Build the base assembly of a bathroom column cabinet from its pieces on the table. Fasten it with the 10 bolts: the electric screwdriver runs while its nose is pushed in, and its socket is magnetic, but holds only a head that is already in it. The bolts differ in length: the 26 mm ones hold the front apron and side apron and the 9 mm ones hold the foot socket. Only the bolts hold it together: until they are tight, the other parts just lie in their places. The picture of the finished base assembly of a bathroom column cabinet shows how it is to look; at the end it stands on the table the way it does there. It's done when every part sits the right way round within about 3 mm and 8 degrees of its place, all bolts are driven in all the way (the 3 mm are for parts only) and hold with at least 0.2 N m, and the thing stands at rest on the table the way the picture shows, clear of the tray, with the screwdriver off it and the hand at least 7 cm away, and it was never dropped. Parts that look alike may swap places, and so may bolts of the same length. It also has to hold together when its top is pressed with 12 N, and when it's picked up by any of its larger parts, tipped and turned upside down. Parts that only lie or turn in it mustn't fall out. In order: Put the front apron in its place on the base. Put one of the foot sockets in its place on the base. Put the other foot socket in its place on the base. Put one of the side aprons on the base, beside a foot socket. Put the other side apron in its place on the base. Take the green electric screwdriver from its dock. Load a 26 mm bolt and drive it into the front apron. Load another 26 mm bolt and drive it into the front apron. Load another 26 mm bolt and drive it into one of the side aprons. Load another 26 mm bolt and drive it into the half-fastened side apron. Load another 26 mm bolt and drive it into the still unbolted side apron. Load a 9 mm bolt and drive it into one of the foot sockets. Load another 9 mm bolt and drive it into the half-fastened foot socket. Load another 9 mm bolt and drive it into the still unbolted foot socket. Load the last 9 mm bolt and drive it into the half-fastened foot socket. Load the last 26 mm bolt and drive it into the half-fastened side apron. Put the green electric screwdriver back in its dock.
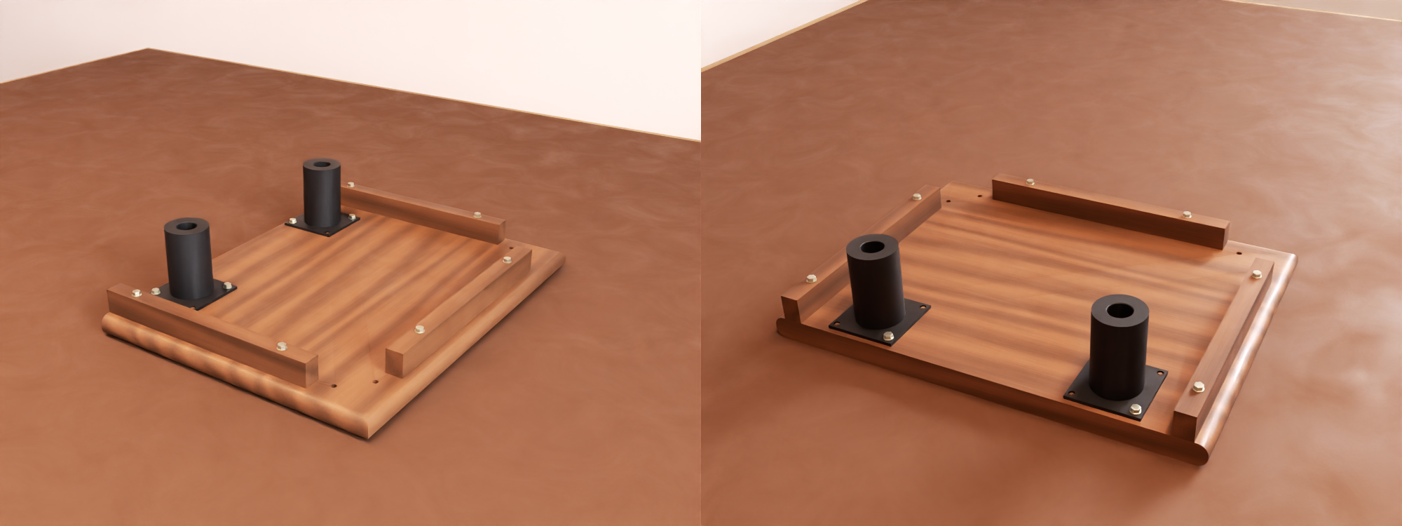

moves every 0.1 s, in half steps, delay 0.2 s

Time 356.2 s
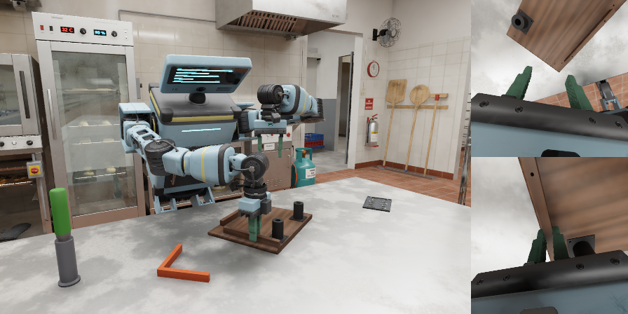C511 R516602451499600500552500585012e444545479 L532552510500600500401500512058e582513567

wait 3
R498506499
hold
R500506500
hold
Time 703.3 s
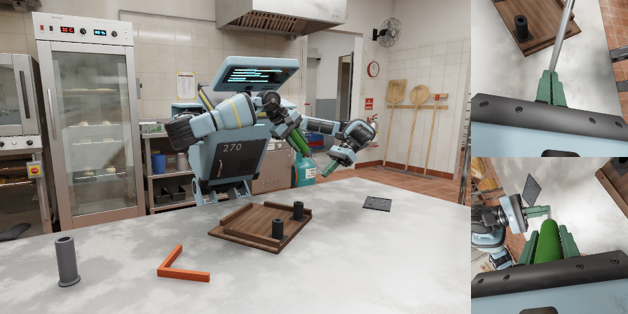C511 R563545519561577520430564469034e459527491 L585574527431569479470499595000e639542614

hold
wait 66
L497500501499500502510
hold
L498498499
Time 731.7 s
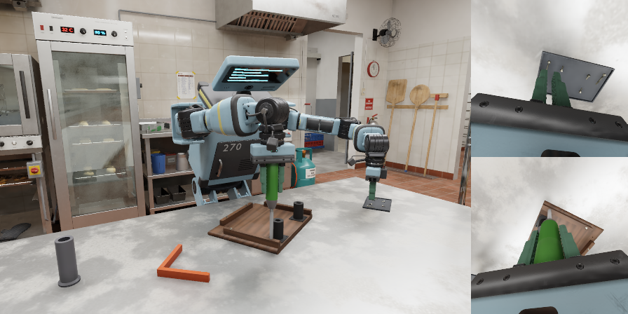C511 R527564444500600500401500488034e468520493 L634598528500600500549500587009e637537604

hold
hold
R498510499
hold
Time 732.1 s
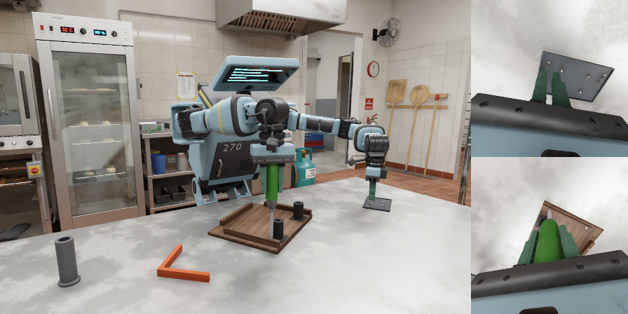C511 R527564444500600500401500488034e468520493 L634598528500600500549500587009e637537604

hold
hold
R500510500
hold
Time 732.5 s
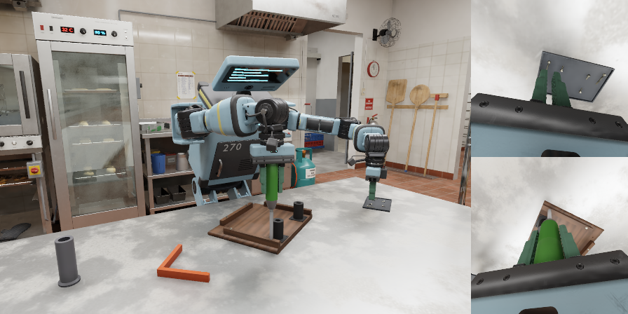C511 R527564444500600500401500488034e468520493 L634598528500600500549500587009e637537604

hold
R499510497
hold
hold
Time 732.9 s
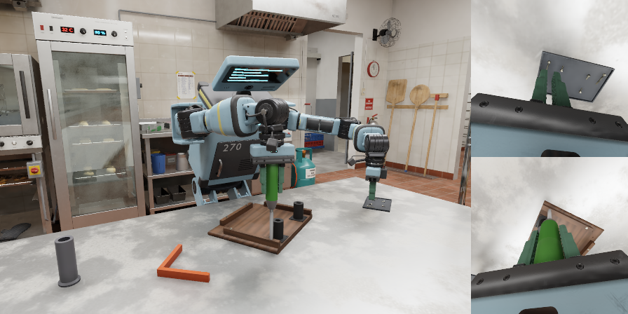C511 R527564444500600499401500488034e468520493 L634598528500600500549500587009e637537604

hold
R498510499
hold
hold
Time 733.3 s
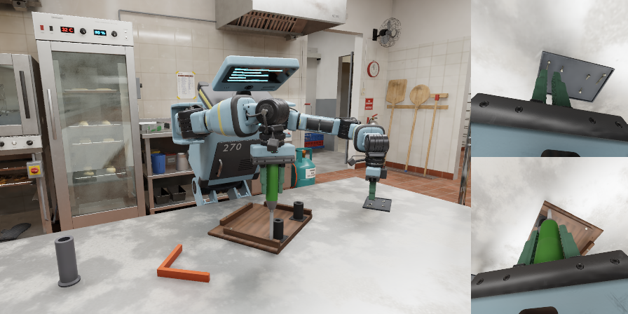C511 R527564444500600500401500487034e468520493 L634598528500600500549500587009e637537604

hold
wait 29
L500502500
L498508499
L497514496
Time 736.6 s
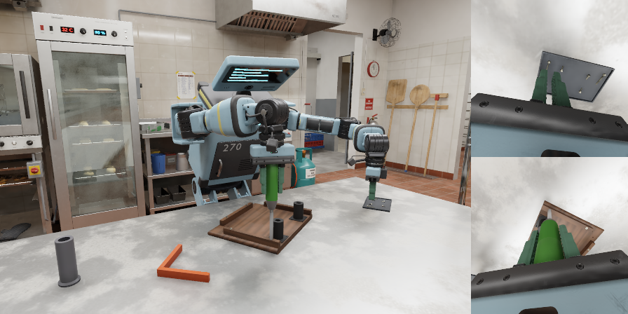C511 R527564444500600500401500488034e468520493 L634598528500600500549500587009e637537604

L495518496
L498520495
L498520495500502500500
L500518496
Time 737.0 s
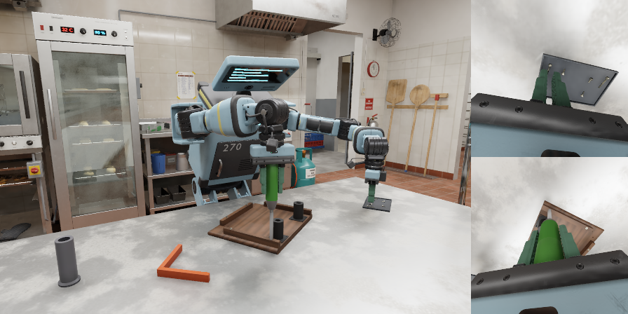C511 R527564444500600500401500488034e468520493 L633601527500600500549500587009e636538604

L499512497
L499506497
hold
L500502500
